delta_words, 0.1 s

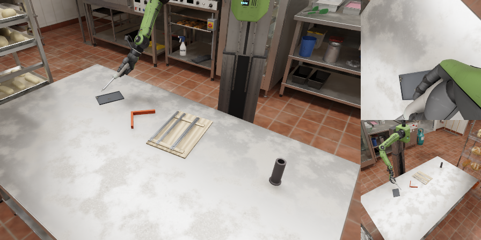R -352 695 1402, -50 34 -79, -22 83 50, 21, tips 16 22 124, 24 57 125, 7 59 125, -11 44 56. Base. Camera 845, 0 59 81, 100 0 0

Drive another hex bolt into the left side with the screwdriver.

R right 17 down 4 near 11 tipnear 5 cw 5 tipright 3 close 15t501518496i499492497m499490495r501500500
